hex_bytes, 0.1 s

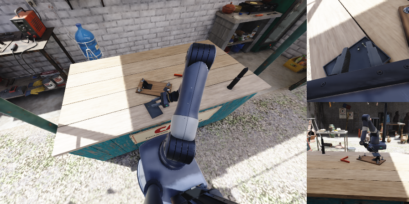R -1 658 444, -89 46 -2, -2 -1 100, 36. Base. Camera 1469, 0 82 57, 100 0 0

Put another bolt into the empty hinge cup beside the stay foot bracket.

800800800800800800ABD800800800
